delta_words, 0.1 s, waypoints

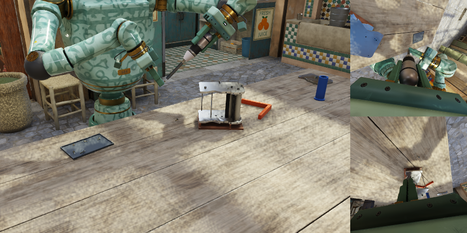R -52 369 1089, 53 84 11, -21 0 98, 2. L 84 245 1118, -69 71 -14, -64 -69 -34, 35. Base. Camera 553, 0 42 91, 100 0 0

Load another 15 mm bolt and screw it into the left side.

R right 3 up 3 away 1 tipaway 0 close 1 L up 1 tipaway 0 close 35 B500499500
